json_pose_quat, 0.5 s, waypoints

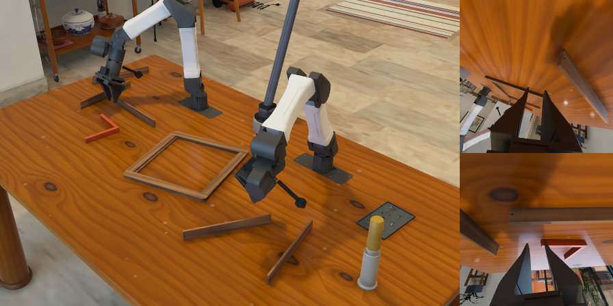R 312 -511 53, 48 6 -87, -18 98 -4, 28. L 381 317 62, -11 -63 -77, 97 10 -23, 28. Camera 1321 1198 1026, -58 -61 -54, -72 69 -2
{"right": {"position": [0.312, -0.511, 0.053], "rotation": [0.252, -0.093, 0.963, 0.005], "gripper": 0.028}, "left": {"position": [0.381, 0.317, 0.062], "rotation": [0.169, 0.600, 0.724, -0.296], "gripper": 0.028}}

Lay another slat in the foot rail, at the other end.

{"right": {"position": [0.297, -0.468, 0.057], "rotation": [0.140, -0.375, 0.916, -0.013]}, "left": {"position": [0.409, 0.338, 0.080], "rotation": [0.018, 0.442, 0.883, -0.158]}}
